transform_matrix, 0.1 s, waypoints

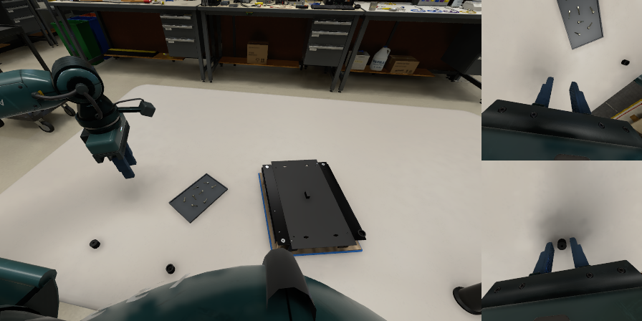R 326 -699 780, -1 1 -100, -50 -87 0, 32. L 382 332 910, 0 0 -100, -90 -43 0, 33. Base. Head 10 45. Camera 109 14 1255, 70 12 -71, 17 -98 0
right matrix: 0.865 -0.502 -0.007 0.326 -0.502 -0.865 0.006 -0.699 -0.009 -0.001 -1.000 0.780; gripper: 0.032
left matrix: 0.426 -0.905 0.005 0.382 -0.905 -0.426 -0.003 0.332 0.004 -0.003 -1.000 0.910; gripper: 0.033
base: 0.000 0.000 0.000
head: 0.174 0.785

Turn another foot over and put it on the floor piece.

right matrix: 0.872 -0.489 -0.005 0.327 -0.489 -0.872 -0.001 -0.699 -0.003 0.004 -1.000 0.781; gripper: 0.010
left matrix: 0.426 -0.905 0.005 0.382 -0.905 -0.426 -0.002 0.332 0.004 -0.003 -1.000 0.909
head: 0.166 0.777
